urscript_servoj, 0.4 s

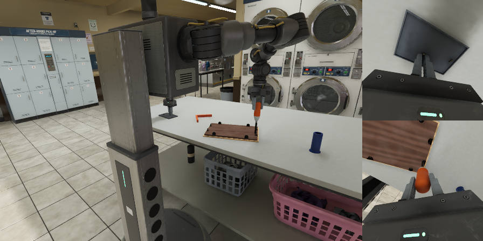R joints 98 32 -117 94 -67 5 -79, 549 -274 187, 0 1 -100, 77 -64 0, 34. L joints 67 34 -94 36 -65 2 98, 590 467 15, 0 -1 -100, -8 100 -1, 6. Torso joints 801. Base. Camera -520 -654 492, 70 63 -32, 66 -75 -5
servoj([1.7139, 0.5635, -2.0436, 1.6372, -1.1638, 0.0942, -1.3777]) # right
rq_move(177) # right
servoj([1.1771, 0.5889, -1.6319, 0.6296, -1.1392, 0.0340, 1.7130]) # left
rq_move(240) # left
set_torso([0.801])
set_base([0.000, 0.000, 0.0000])

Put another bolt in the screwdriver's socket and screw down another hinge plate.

servoj([1.7087, 0.5627, -2.0439, 1.6381, -1.1608, 0.0887, -1.3763]) # right
rq_move(199) # right
servoj([1.1763, 0.5905, -1.6310, 0.6324, -1.1385, 0.0329, 1.7137]) # left
rq_move(236) # left
set_base([0.000, 0.000, 0.0003])
